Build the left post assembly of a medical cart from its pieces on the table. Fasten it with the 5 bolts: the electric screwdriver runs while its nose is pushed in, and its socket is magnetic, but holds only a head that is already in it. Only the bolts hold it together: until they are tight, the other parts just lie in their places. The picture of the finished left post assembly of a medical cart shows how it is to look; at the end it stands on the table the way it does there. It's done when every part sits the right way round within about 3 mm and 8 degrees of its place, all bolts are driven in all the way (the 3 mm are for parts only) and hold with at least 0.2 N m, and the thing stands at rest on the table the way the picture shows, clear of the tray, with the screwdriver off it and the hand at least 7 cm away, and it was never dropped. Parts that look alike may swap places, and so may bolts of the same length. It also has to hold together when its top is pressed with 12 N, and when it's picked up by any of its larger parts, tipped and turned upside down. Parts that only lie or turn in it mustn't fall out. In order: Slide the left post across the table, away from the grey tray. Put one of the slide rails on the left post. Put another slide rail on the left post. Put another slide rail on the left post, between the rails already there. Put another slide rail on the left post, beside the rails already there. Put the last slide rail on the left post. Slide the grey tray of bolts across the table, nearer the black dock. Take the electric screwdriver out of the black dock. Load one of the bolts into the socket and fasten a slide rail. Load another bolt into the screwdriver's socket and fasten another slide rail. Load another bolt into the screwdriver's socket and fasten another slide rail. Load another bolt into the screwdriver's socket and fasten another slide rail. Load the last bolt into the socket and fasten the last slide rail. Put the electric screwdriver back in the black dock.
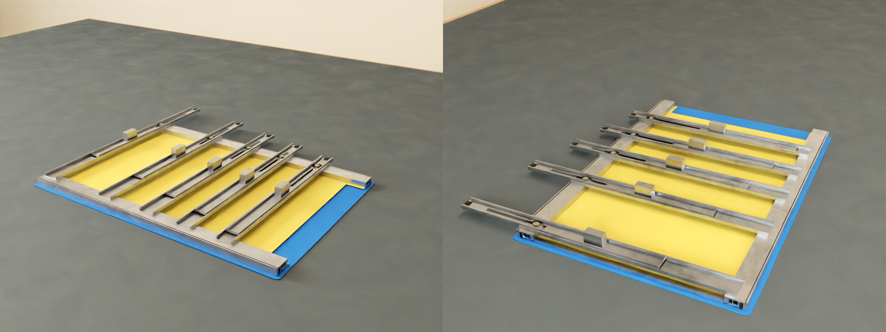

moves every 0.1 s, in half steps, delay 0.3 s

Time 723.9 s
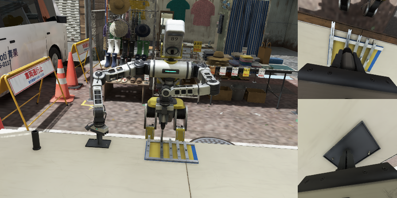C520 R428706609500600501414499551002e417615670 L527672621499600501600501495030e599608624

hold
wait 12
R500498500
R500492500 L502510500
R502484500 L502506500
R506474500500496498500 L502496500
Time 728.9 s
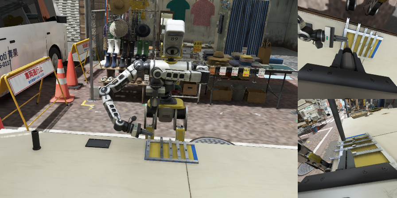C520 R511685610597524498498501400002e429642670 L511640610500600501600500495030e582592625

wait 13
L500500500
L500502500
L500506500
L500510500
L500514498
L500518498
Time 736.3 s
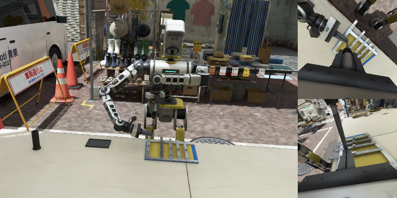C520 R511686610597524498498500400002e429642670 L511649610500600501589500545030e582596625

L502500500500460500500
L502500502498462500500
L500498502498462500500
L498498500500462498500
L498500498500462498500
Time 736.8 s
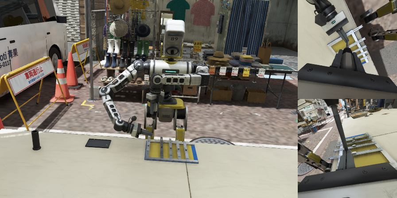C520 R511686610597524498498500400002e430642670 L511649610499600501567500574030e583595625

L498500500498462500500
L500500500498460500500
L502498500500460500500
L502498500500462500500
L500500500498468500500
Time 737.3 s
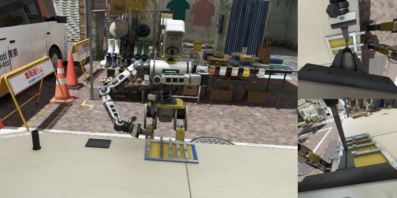C520 R511686610597524498498500400001e430642670 L511649610499600501535500594030e582595625

L500500500
L500498500500496500500
hold
hold
L500500500
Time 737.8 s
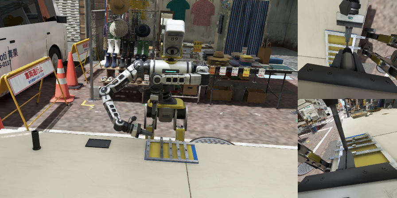C520 R511686610597524498498500400001e430642670 L511649610499600500514500599030e582595625

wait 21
R500500500500500500514
R500500500500500500508
L500498500
L500496500
L500494500
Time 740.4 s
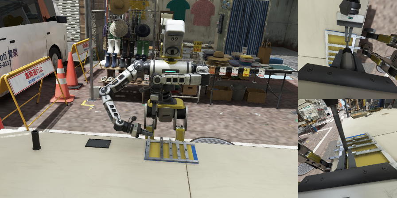C520 R511686610597524498498500400008e430642670 L511649610499600500514500599030e582595625

L500488500
L500484502
L502482502
L502482500
L500482498
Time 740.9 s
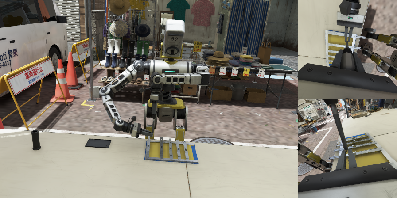C520 R511686610597524498498500400008e430642670 L511647610499600500514500599030e582594625

L498484498
L500488500
L500492500
hold
hold
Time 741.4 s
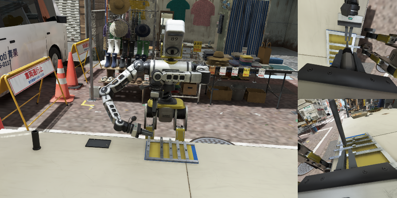C520 R511686610597524498498500400008e430642670 L511643610499600500514500599030e582592625

hold
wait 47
R496498500 L504498502500502500500
R484496499 L508498504500510500500
R470494499502502502500 L518498507500522500500
R458494501508504504500 L530498511500534500500
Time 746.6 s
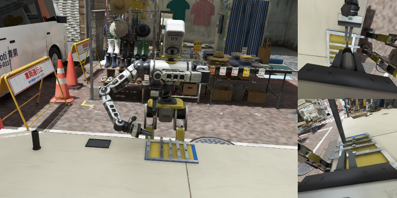C520 R511686610597524498498500400008e429642670 L512643610499600500514500599030e583592625

R452494500518506509500 L541498517500544498500
R448496498530512513500 L549496520500556498500
R448500498541518519500 L551498520500564500500
R454506498551522524500 L551506518502564500500
R460510499557526526505 L549514518502564500500
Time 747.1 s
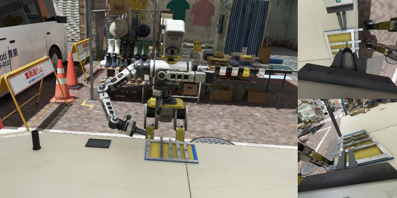C520 R500684610595531496492513401008e424636673 L520643613500600500548500588030e592592624

R462510499557528526500 L545522516500564500500
R462506501555532526500 L542530513500564498500
R462506501553536526500 L538538513500566498500
R460508499553538526500 L534542511502562500500
R458508499551542528500 L532544509502554500500
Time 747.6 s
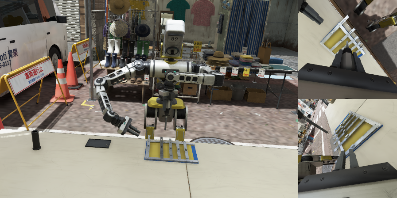C520 R488686610584555496461553425013e419625673 L533648618500600500590500544030e605596625

R458508499547544528500 L526542507500544500500
R460508499545546526500 L520536507500532500500
R462508497543550526500 L512528502500518500500
R462506495539552527500 L506520500500508500500
R460506497537554527500 L502510500
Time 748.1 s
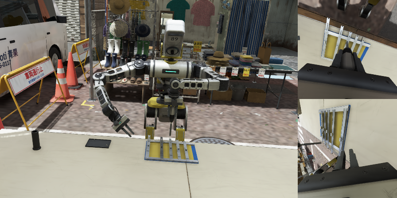C520 R477689609565576497426563476013e417618672 L541659620500600501600500499030e613603626

R458506499533556527500e498478492
R458504499531556527500 L498500500
R458504499527558527500
R460506499523560529500
R460504499521562529500
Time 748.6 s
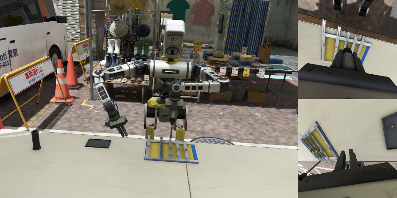C520 R465690608539592498417536541013e416612670 L542663620500600501600500495030e614604626

R460502497517562527500
R458504497513562526500
R462510499511558526500
R468514499507548522500
R476520499505536516500
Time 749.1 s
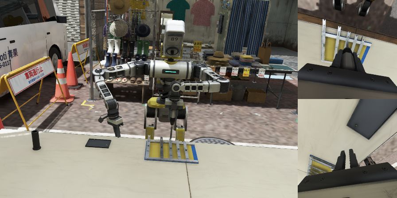C520 R455691608515599499444510583013e417610668 L542663620500600501600500495030e614604626

R484524501504524510500
R492522500502512506500
R496518500502504502500
R498512502
R500504502500500500500
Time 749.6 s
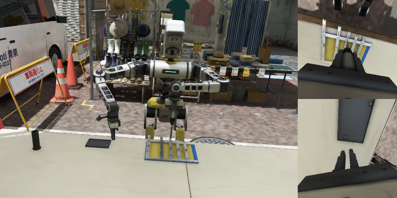C520 R449697608501600501471499596013e419612665 L542663620500600501600500495030e614604626

hold
hold
hold
hold
hold
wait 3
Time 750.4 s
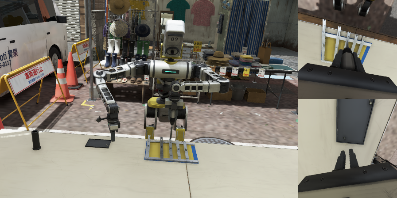C520 R449698608501600502471499596013e419613665 L542663620500600501600500495030e614604626

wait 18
R500500500500500500503
R496502498 L500500500
R492504498500500500496 L500504500
R488506498 L500508502
R482508495 L500510502
R476510493500498500500 L502514502
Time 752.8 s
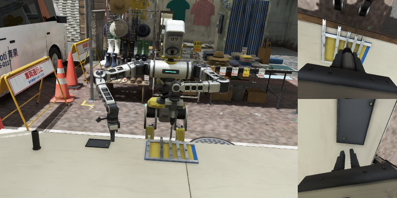C520 R448698607500600502471499596012e419613665 L542663620500600501600500495030e614605626

R474514491 L502516502
R474514491 L500514502
R476514491500498500500e504498494 L500510500
R480514493498498500503 L500504500
R486514494 L500502500
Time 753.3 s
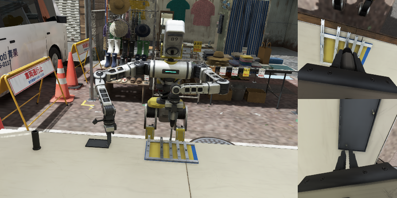C520 R442702606501600502470499595011e419614665 L542667621500600501600500495030e614607627

R492514498500500500496 L498500502
R496510500
R500508502
hold
R500502500
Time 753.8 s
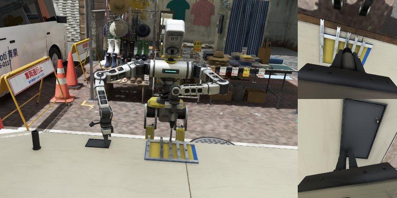C520 R438705604501600501469499595009e420614664 L542668621500600501600500495030e614607627

hold
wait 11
R500504502
R498506502
R500508500
R500508500
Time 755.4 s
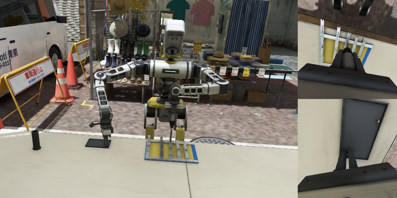C520 R439706604501600501469499595009e420615664 L542668621500600501600500495030e614607627

R500500500
hold
hold
hold
hold
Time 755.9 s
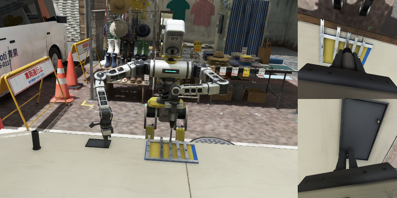C520 R438706605501600501469499595009e420615664 L542668621500600501600500495030e614607627

hold
hold
R500500500500500500491
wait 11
R500498500
R500496500
R494492502
R488490504
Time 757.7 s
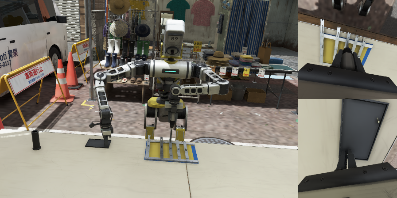C520 R438706605501600501469499595006e420615664 L542668621500600501600500495030e614607627

R484494507
R482498509
R484502507
R488506504
R492508502500500502500
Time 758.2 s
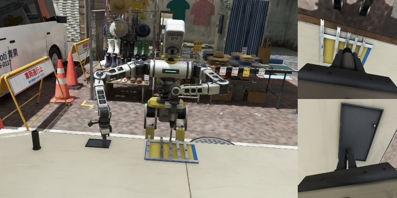C520 R435705606501600501469499595006e419614666 L542668621500600501600500495030e614607627

R496506500500500502514
R498502500500500500507
hold
R500500500
hold
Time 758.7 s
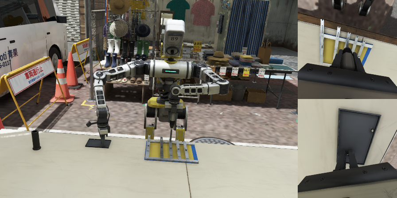C520 R433706606500600501470499595013e419614666 L542668621500600501600500495030e614607627

R500496500
R500492500
R506486502
R514482504
R522478507
R528478509
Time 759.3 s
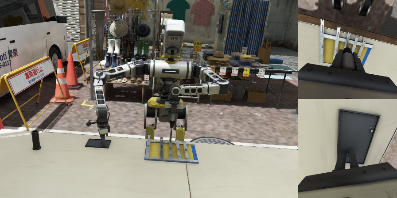C520 R434704607500600501469499595013e418614667 L542668621500600501600500495030e614607627

R532482509
R532486509
R526492509
R516494507
R508498504
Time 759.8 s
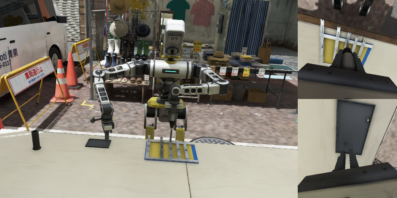C520 R441699609500600501470499595013e417612668 L542668621500600501600500495030e614607627

R504500502
hold
hold
hold
hold
hold
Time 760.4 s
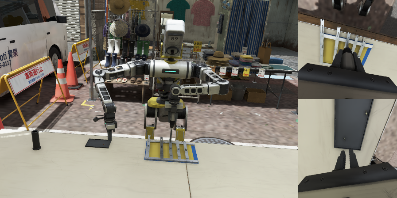C520 R443699610500600501469499595013e417612668 L542668621500600501600500495030e614607627

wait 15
R500500500500500500503
R498500500
R494502500500500500496
R490508496
R484512493
R482514491
R480516491
R484516493
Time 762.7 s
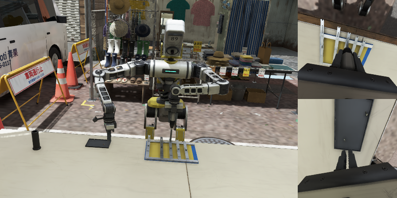C520 R442700609500600501470499595008e417612668 L542668621500600501600500495030e614607627

R488516496500498500500
R492514496
R494510498
R496506500
R498504502
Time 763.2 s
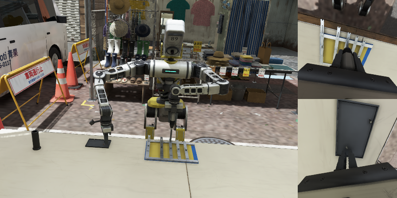C520 R438704607501600501469499595008e419614666 L542668621500600501600500495030e614607627

hold
hold
R500500500
hold
hold
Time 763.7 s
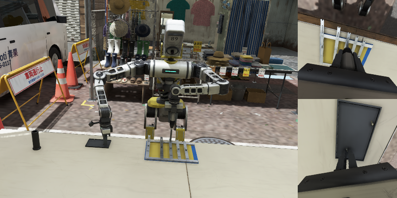C520 R437705607500600501469499595008e419614666 L542668621500600501600500495030e614607627

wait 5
R500502500
R500504502
R502506502
R502506502
R502506500
R502508500
R500500500
hold
hold
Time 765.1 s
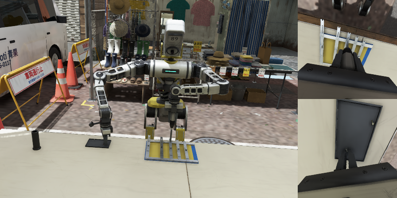C520 R437706608500600501469499595008e419615666 L542668621500600501600500495030e614607627

hold
hold
hold
hold
R500500500500500500492
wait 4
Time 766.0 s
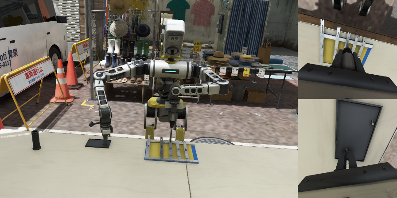C520 R437706608500600501469499595001e419615666 L542668621500600501600500495030e614607627

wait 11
L500498498
hold
L500498498
hold
hold
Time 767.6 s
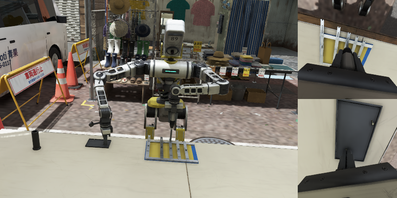C520 R437706608500600501469499595002e419615666 L542668621500600501600500495030e614607627

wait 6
L500500500
L500502500
L500504500
L498504500
L498504500
L500504500
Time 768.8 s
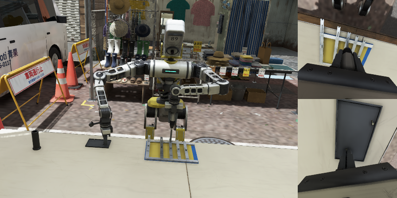C520 R437706608500600501469499595002e419615666 L542668621500600501600500495030e614607627

L502502500
L502504500
L500498500
hold
hold
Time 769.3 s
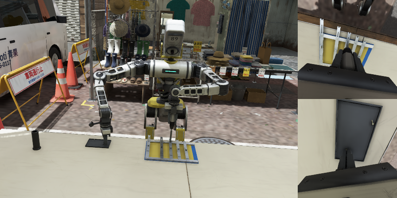C520 R437706608500600501469499595002e419615666 L542670621500600501600500495030e614608627

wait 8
L502500502
hold
L502500500
L502500500
hold
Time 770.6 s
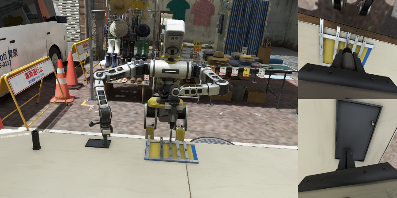C520 R437706608500600501469499595002e419615666 L542670621499600501600501495030e614608627

hold
hold
hold
hold
hold
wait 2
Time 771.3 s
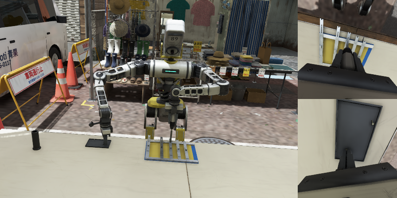C520 R437706608500600501469499595002e419615666 L542670621499600501600501495030e614608627

hold
L500504502
L500510502
L502514502
L502512500
hold
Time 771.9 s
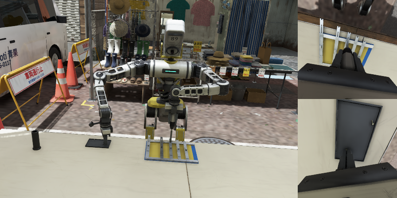C520 R437706608500600501469499595002e419615666 L542670621499600500600501495030e614608627

L502510500
L502512502
hold
hold
L502512500
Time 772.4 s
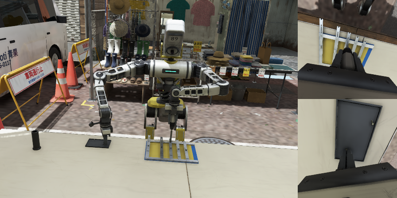C520 R437706608500600501469499595002e419615666 L542671621499600501600501495030e614609627

hold
hold
hold
L502512502
hold
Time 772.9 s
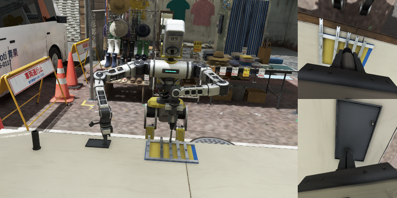C520 R437706608500600501469499595002e419615666 L542671621499600501600501495030e614609627

hold
hold
L502512500
hold
hold
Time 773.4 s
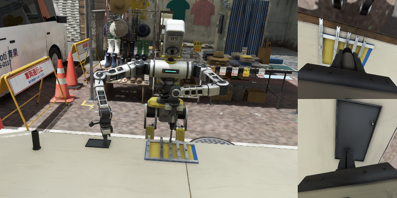C520 R437706608500600501469499595002e419615666 L542671621499600501600501495030e614609627

L502512502
hold
hold
hold
L502512500
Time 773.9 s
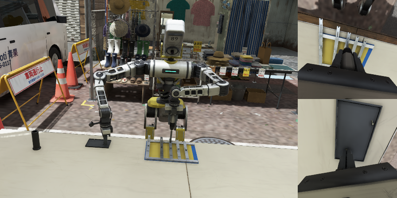C520 R437706608500600501469499595002e419615666 L542671621499600501600501496030e614609627

hold
hold
L502512502
hold
hold
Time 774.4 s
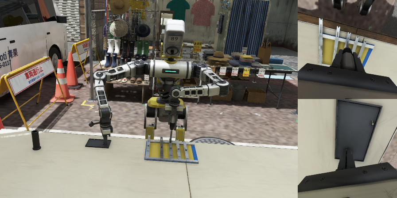C520 R437706608500600501469499595002e419615666 L542672621499600501600501495030e614609627

L502514500
hold
hold
hold
hold
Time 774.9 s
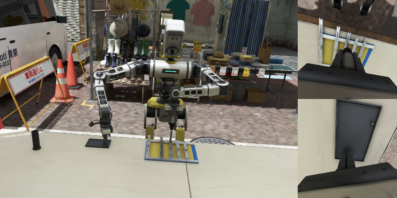C520 R437706608500600501469499595002e419615666 L542672621499600501600501496030e614609627

hold
Le500526504
hold
hold
hold
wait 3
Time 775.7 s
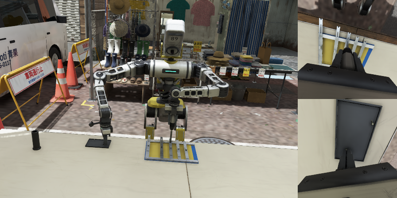C520 R437706608500600501469499595002e419615666 L542672621499600501600501495030e614611627

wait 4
R500496500 L502512502
R498490500 L502508502
R500480500500498500500 L502502500
R506472500500494498500 L502494500
R516466499498484492500 L502482500
R528466499494472486500 L498464498
R538472501493460482500 L492438498
R548482502491448478500 L486424500
